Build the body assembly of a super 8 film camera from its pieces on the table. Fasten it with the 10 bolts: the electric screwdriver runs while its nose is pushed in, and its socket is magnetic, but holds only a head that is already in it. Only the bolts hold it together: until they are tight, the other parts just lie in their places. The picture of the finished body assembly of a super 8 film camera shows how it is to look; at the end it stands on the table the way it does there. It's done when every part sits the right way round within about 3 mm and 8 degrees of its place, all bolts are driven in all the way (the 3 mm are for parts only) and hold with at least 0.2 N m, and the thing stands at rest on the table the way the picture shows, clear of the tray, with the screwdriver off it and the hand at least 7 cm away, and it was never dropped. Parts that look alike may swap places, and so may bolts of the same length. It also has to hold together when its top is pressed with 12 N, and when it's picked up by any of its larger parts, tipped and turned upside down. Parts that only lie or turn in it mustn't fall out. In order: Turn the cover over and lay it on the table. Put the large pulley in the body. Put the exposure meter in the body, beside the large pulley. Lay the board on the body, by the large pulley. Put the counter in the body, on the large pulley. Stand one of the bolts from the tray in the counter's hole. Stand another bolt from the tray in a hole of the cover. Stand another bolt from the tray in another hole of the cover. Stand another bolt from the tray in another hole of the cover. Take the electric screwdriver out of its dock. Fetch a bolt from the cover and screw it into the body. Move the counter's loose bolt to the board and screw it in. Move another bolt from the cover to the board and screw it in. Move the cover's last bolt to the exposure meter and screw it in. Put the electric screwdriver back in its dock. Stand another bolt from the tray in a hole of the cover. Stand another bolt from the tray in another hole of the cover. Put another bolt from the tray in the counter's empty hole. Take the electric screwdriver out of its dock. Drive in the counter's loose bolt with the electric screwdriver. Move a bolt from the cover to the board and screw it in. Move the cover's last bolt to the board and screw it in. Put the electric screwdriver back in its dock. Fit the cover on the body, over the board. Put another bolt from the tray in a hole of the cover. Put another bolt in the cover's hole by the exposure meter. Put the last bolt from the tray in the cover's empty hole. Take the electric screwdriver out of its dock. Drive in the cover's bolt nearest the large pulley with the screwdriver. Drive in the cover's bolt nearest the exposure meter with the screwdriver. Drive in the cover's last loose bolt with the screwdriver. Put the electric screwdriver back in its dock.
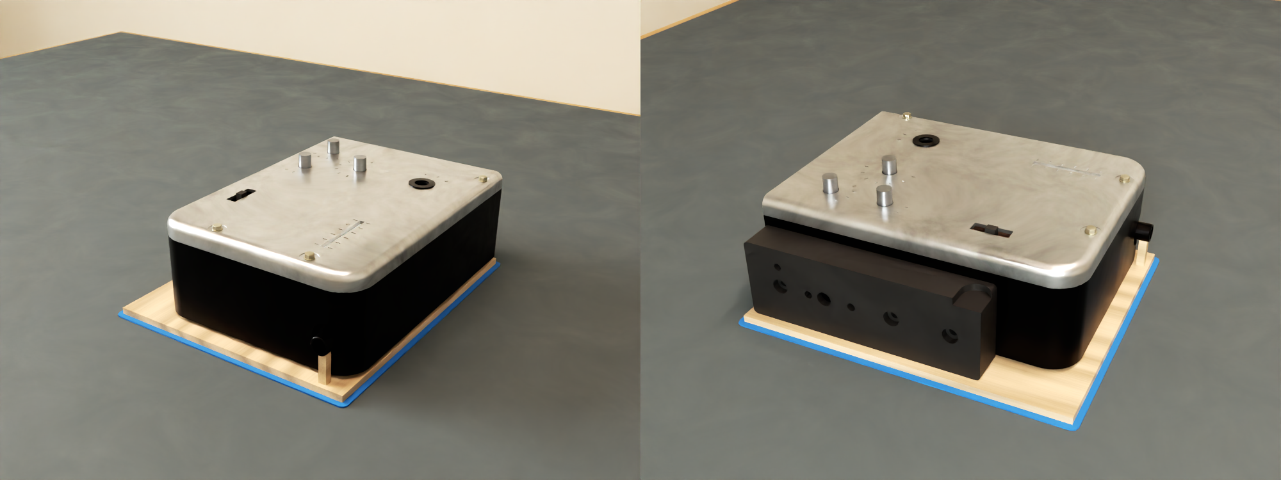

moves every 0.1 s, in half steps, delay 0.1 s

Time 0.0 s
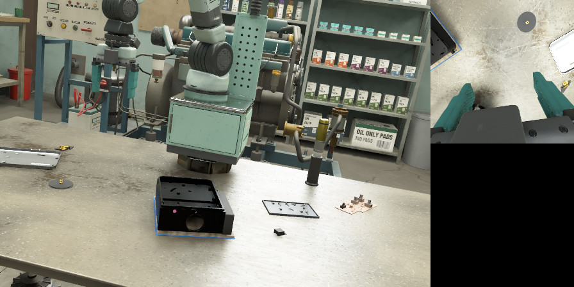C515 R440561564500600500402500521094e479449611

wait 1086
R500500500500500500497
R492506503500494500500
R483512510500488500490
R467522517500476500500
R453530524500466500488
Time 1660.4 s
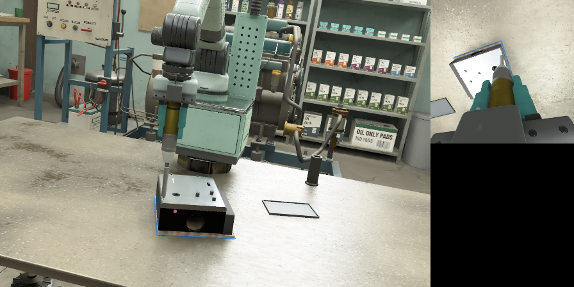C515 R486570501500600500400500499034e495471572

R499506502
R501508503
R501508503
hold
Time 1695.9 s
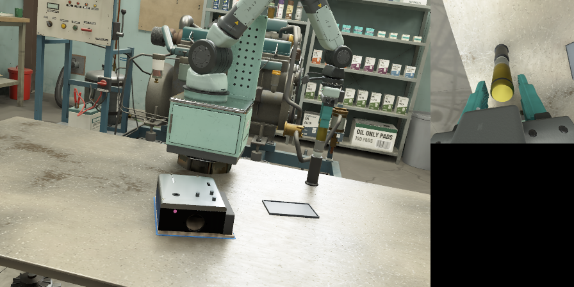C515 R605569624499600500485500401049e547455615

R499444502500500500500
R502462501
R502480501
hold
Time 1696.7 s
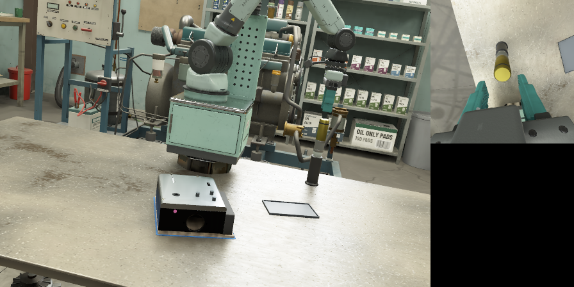C515 R605562624499600500485500401049e542452617

hold
hold
hold
hold
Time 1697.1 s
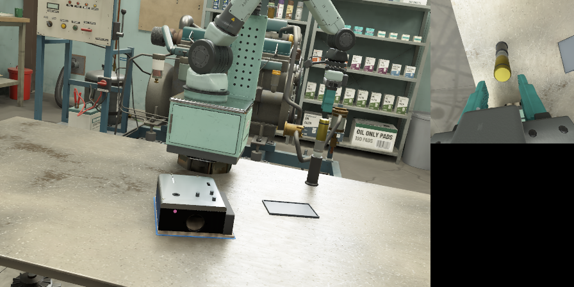C515 R605562624499600500485500401049e542452617

done
